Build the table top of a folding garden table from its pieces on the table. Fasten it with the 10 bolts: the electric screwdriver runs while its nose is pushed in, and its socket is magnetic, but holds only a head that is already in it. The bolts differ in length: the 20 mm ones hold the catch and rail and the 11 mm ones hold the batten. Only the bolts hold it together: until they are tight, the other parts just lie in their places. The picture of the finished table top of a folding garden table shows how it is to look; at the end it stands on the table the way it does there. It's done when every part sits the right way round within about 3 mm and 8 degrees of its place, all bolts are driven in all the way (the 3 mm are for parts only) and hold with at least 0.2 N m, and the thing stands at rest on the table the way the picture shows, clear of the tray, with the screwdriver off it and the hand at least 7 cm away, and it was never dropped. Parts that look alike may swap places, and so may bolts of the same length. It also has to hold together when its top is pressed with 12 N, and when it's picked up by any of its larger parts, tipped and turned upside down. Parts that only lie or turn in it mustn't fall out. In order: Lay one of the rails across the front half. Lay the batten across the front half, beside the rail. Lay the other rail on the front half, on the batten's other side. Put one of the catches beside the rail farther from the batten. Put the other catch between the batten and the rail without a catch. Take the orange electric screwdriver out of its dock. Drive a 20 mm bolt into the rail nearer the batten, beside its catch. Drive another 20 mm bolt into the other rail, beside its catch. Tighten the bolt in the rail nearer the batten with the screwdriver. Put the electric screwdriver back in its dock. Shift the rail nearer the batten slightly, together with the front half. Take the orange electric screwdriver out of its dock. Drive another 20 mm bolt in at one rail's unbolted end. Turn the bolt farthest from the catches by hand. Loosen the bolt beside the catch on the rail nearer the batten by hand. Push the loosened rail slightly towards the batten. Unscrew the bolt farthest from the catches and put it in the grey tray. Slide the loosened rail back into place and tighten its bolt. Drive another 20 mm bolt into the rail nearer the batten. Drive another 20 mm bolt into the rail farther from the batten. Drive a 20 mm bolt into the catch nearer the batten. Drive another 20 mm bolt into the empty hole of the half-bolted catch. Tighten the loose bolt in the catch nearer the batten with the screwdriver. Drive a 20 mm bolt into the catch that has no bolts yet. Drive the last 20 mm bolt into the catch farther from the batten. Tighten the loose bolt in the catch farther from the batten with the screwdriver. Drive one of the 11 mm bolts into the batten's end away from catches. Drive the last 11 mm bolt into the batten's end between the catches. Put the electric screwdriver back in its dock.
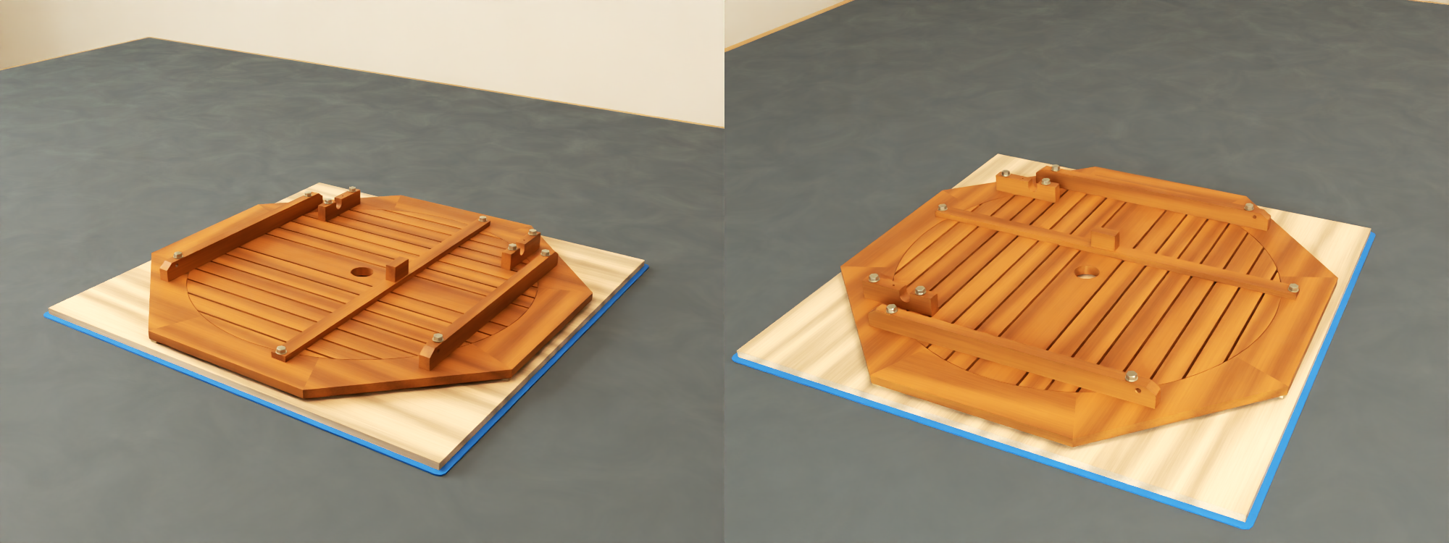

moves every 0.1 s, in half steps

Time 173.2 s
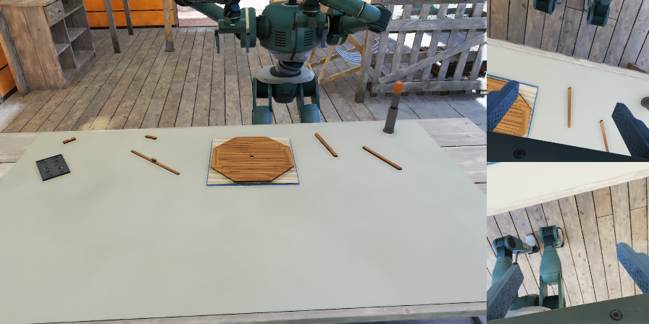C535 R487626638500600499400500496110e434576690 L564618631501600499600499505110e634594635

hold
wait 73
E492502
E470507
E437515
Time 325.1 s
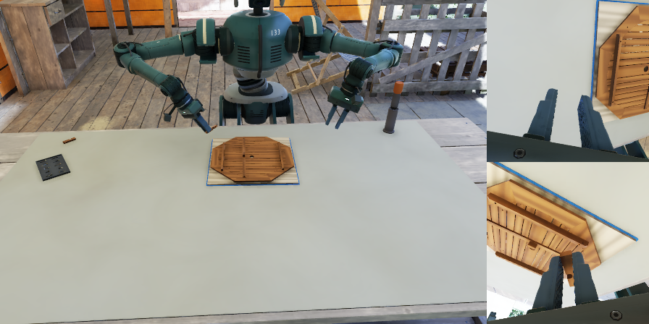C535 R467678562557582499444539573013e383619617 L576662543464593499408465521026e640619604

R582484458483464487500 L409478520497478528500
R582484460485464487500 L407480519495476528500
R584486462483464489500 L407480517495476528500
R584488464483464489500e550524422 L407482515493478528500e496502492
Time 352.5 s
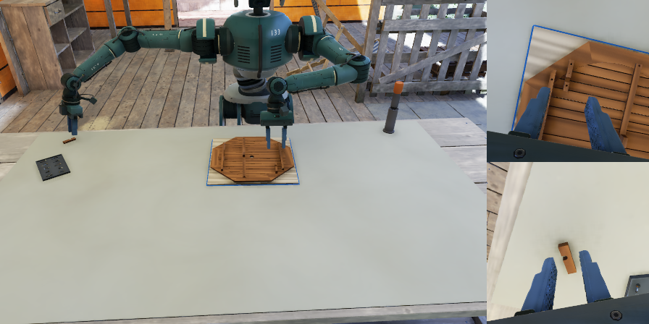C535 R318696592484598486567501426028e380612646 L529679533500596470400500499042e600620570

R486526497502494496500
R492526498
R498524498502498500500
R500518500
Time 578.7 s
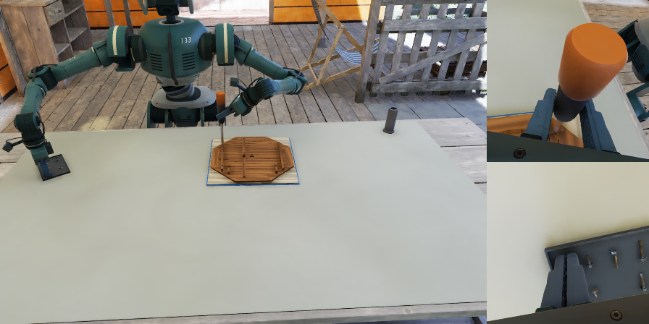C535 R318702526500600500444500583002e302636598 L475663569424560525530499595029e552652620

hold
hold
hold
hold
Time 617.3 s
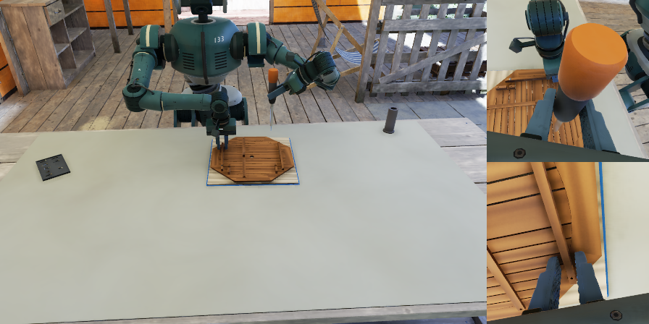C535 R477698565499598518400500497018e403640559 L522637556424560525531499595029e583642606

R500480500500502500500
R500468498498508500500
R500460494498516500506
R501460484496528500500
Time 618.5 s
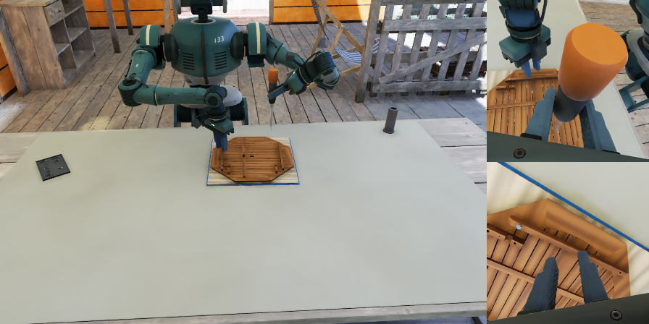C535 R478689546506600505435500576024e401634558 L522637556424560525531499595029e583642606

R504506452496558506500
R502506454496558506500
R500506454496556506500
R500504456498552506500
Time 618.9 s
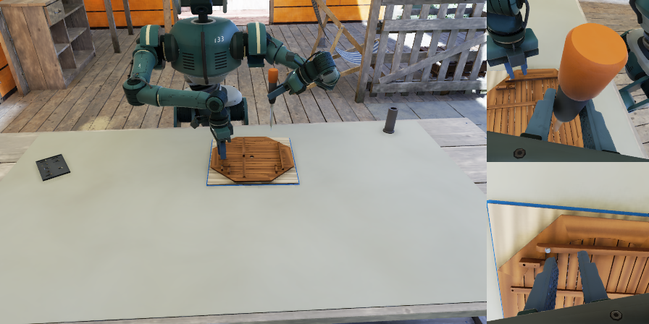C535 R478690536502600501474500596024e405634558 L522637556424560525531499595029e583642606

R502502462498546506500
R501500474498534504500
R499500484498520502500
R498500492500510502500
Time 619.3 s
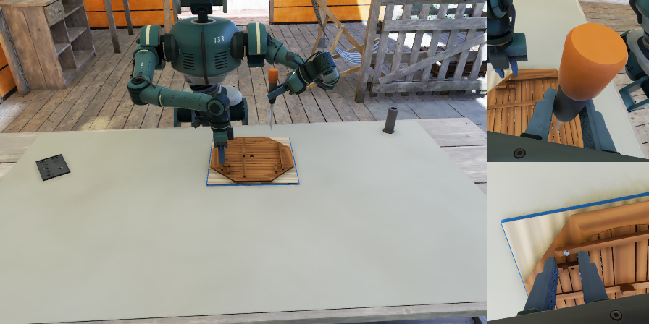C535 R478690531499600500496500600024e409633558 L522637556424560525531499595029e583642606

hold
hold
hold
R500500500
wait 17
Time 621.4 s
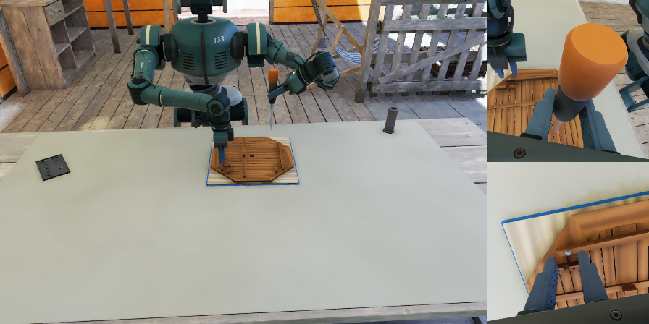C535 R478690531499600500496500600024e409633558 L522637556424560525531499595029e583642606

hold
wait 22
R500500500500500500488
R500502500500504500500
R500506500498510500500
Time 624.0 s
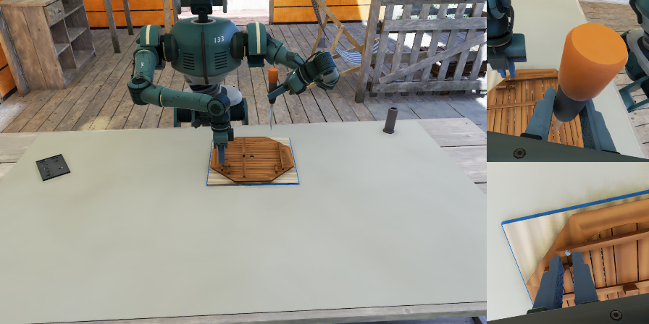C535 R478690531499600500499500600012e409633558 L522637556424560525531499595029e583642606

R500510502498520500500
R498512502500526500500
R498512500500528500500
R498512500500526500500
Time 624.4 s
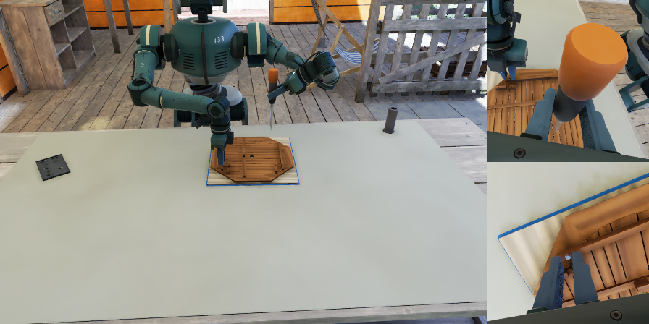C535 R478693531499600499518501598012e409634558 L522637556424560525531499595029e583642606

R500510500500520500500
R500506500500512500500
hold
hold
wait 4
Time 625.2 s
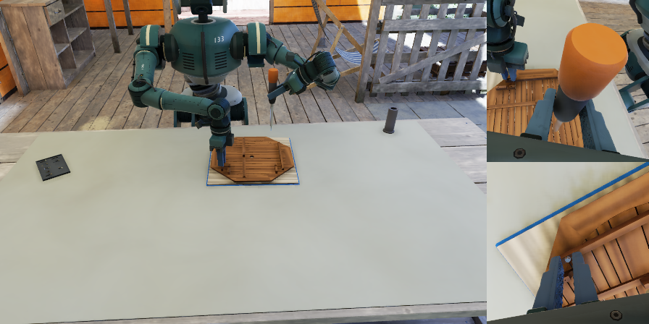C535 R478694531499600500525501597012e409635558 L522637556424560525531499595029e583642606

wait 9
R500502500
R500504500500500498500
R500506500
R500506500
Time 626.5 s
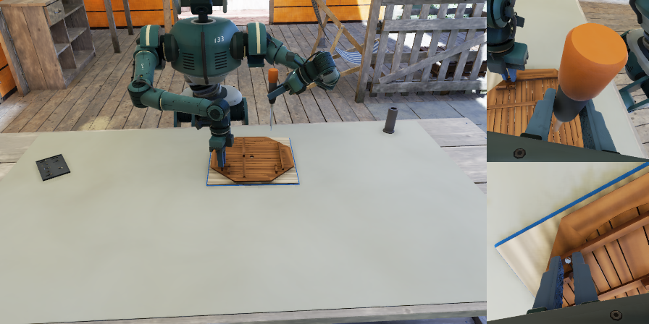C535 R478695531500600500525500597012e409636558 L522637556424560525531499595029e583642606

R500506502500502500500
R500504502
R498504500
R500504500
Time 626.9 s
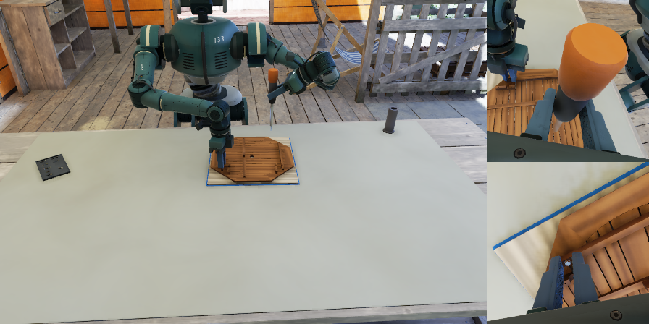C535 R478696531500600500526500597012e409636559 L522637556424560525531499595029e583642606

R500504500
R500506500
R500500500
hold
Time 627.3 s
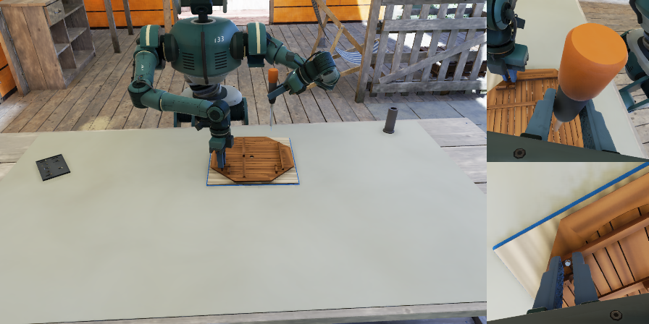C535 R478696531499600500526500597012e409636559 L522637556424560525531499595029e583642606

hold
hold
hold
hold
hold
hold
hold
hold
hold
hold
hold
hold
hold
hold
hold
hold
R500498500
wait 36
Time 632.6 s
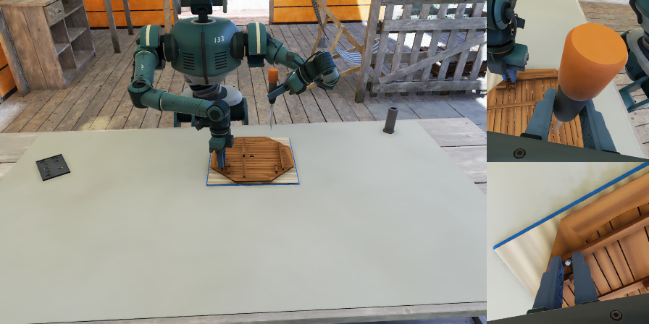C535 R478696531500600500526500597012e409636559 L522637556424560525531499595029e583642606

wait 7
R500500500500500500488
hold
hold
hold
hold
hold
hold
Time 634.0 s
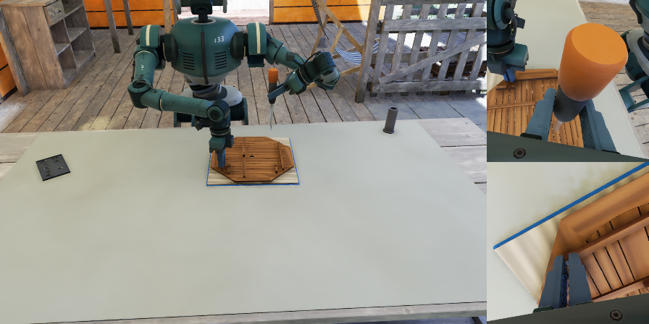C535 R478696531500600500526500597004e409636559 L522637556424560525531499595029e583642606

hold
hold
hold
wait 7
Re500484496
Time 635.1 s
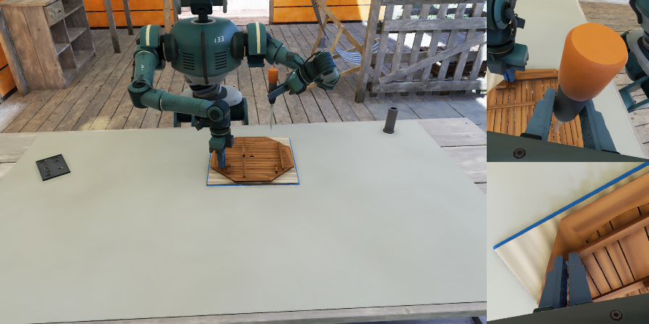C535 R478696531500600500526500597004e409636559 L522637556424560525531499595029e583642606

hold
R500500500500498500500
R500500500500490500500
R500500500500484500500
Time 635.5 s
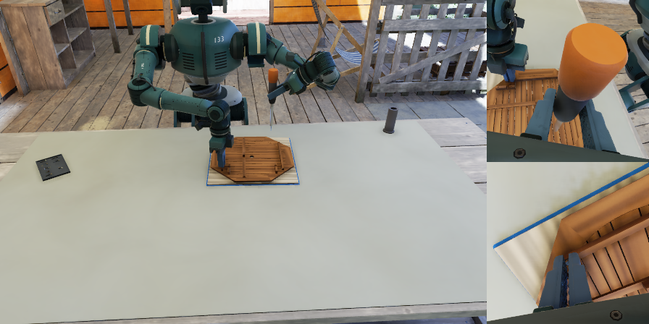C535 R478696531500600500523500597004e409634558 L522637556424560525531499595029e583642606

R500500500500482500500
R500500500500482500500
R500500500500480500500
R500500500500482500500
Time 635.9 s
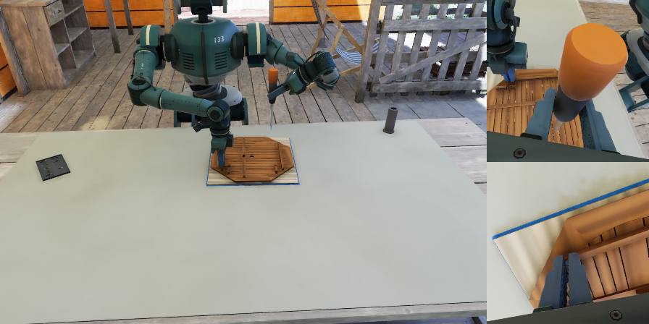C535 R478696531500600500509500600005e409634558 L522637556424560525531499595029e583642606

hold
hold
hold
hold
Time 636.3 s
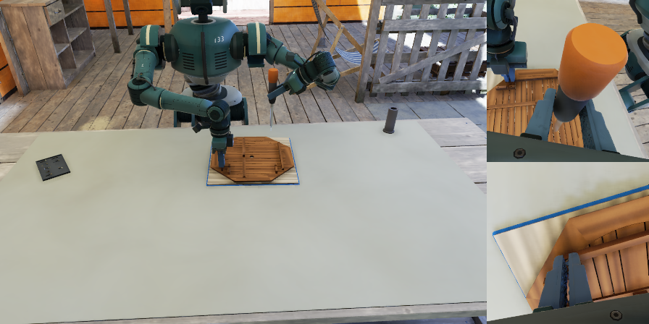C535 R478696531500600500506500600005e409634558 L522637556424560525531499595029e583642606

hold
hold
hold
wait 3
R500500500500496500500
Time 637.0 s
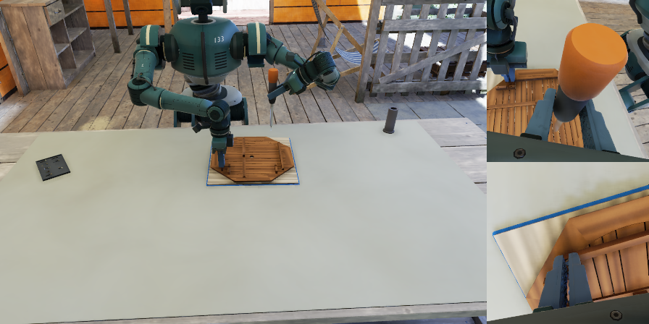C535 R478696531500600500505500600005e409634558 L522637556424560525531499595029e583642606

R500500500500488500500
R500500500500482500500
R500500502500482500500
R500500502500482500500
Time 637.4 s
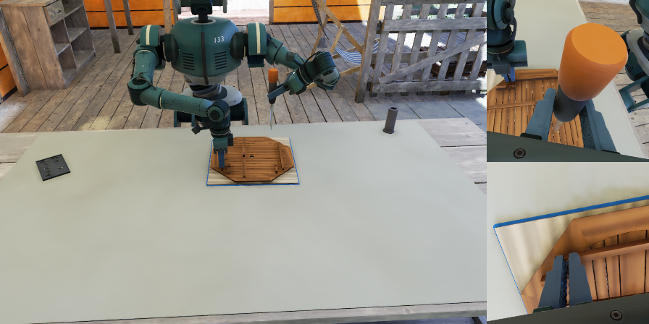C535 R478696531500600500494500600005e409634558 L522637556424560525531499595029e583642606

R500500502500480500500
R500500502500484500500
R500500502500492500500
hold
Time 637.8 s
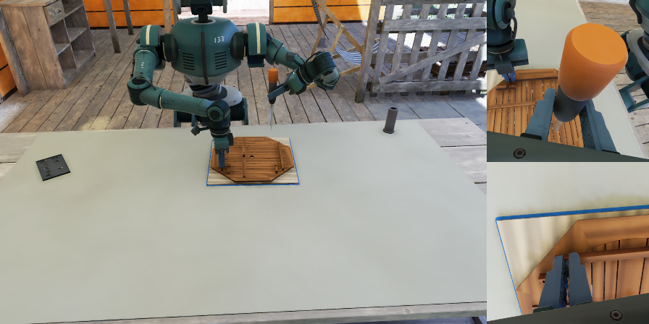C535 R478696531500600499485501599005e409633558 L522637556424560525531499595029e583642606

hold
hold
hold
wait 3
Re502488498
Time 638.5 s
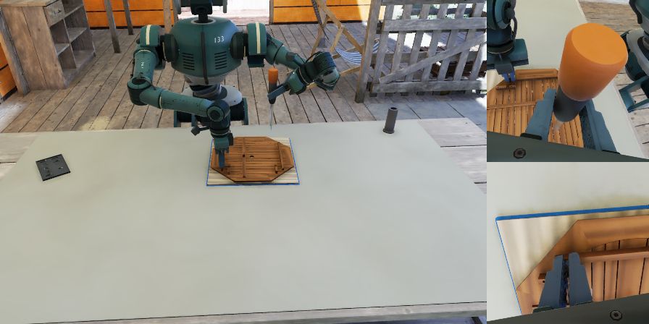C535 R478696531500600499485501599005e409633558 L522637556424560525531499595029e583642606

hold
hold
hold
hold
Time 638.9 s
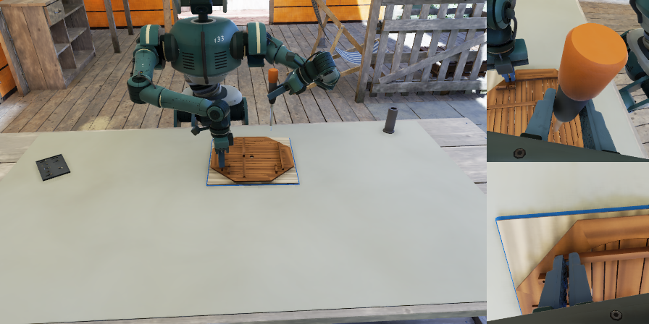C535 R478696531500600499485501599005e409632558 L522637556424560525531499595029e583642606

hold
hold
hold
hold
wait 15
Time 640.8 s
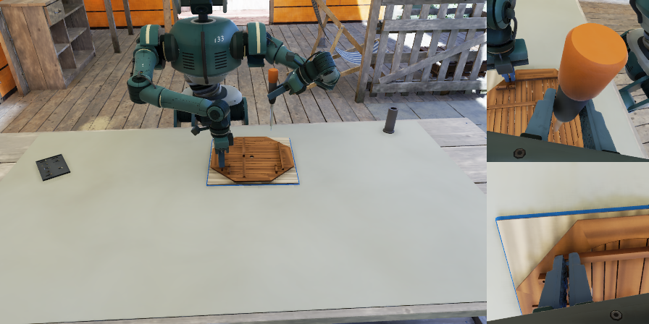C535 R478696531500600499485501599005e409632558 L522637556424560525531499595029e583642606

R500500502502500500514 L502500498500498500500
R500500502502500500511 L504502490500496500500
R500496502 L509506478500490500500
R500490498 L512512461500482500500
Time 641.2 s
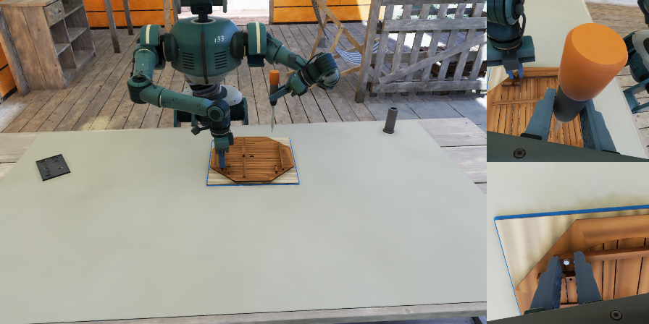C535 R478695531500600500484500599016e409632558 L524639552423561521525499597029e583642606

R498478498498498500500 L517516445500474500500
R494462502498494500500 L523520433500470500500
R486452505500486500514 L525522427500466500500
R470452509502476500500 L523526427500464500500
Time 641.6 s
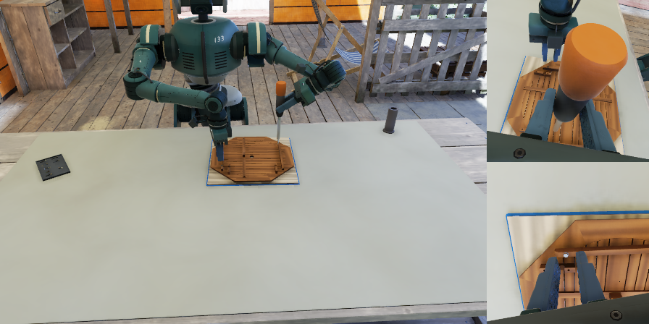C535 R476687532500600499477501597025e406628557 L529643537420560503502499600029e582643605

R451456512500468500500 L521530433498466498500
R433468519500460500500 L519536445498470498500
R421480524500454502500 L514538459500474500500
R415492528502452502500 L509536472500482500500
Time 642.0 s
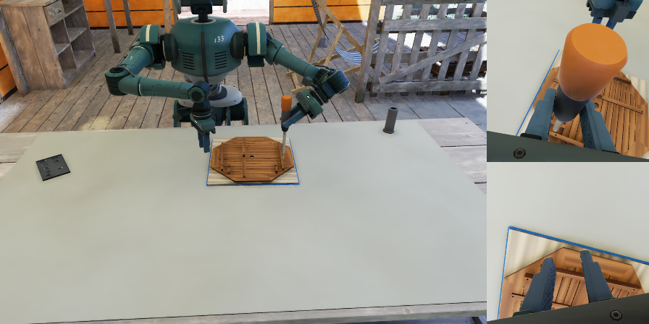C535 R460681536500600499448501585030e391624557 L532651526422561486481499598029e581645606

R413500528502452500500 L505530486500490500500
R413500526500452500500 L502520496
R413500524500450500500 L500508500
R413500524500450502500
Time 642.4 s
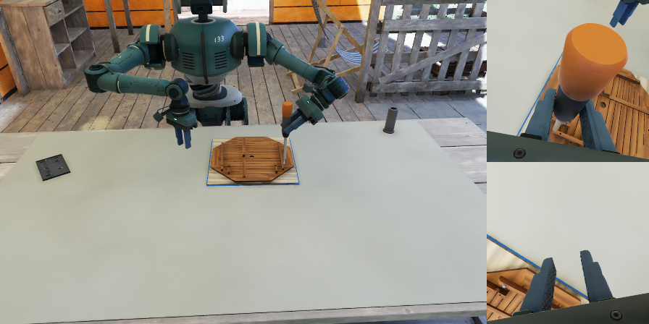C535 R444681540500600499423501564030e372623562 L533655525422561484479499598029e581646607

R417500524502454502500
R423496522502458502500 L500498502
R435494519500464500500
R453496514500476500500
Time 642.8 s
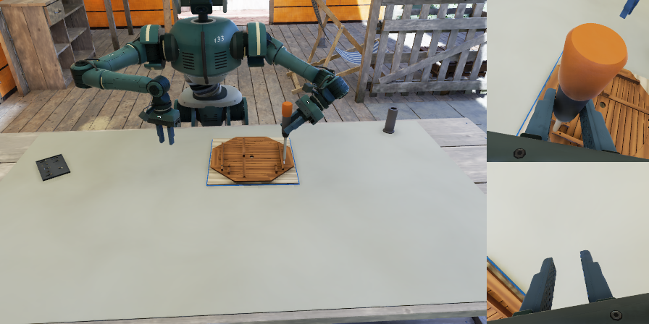C535 R426680545500600499406501534030e357622571 L533655526422561484479499598029e581646607

R470498507502486500500
R486498503
hold
R502500500500500502500
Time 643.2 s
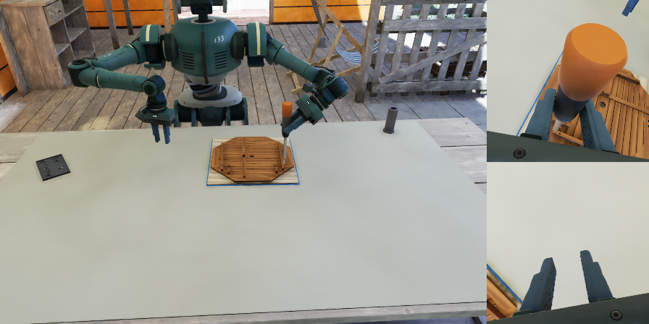C535 R423679546500600499405500531030e354622573 L533655526422561484479499598029e581646607

hold
R500500500
hold
hold
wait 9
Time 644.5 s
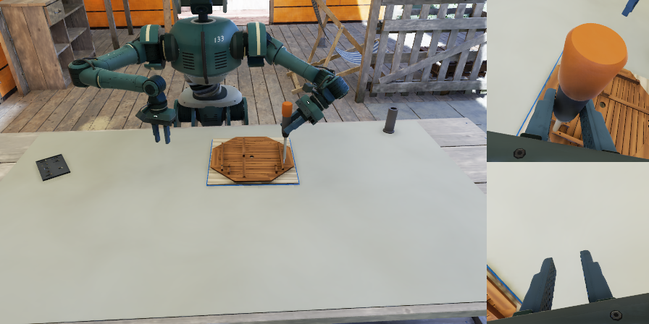C535 R423680546499600499405500530030e354622573 L533655526422561484479499598029e581646607

hold
hold
hold
hold
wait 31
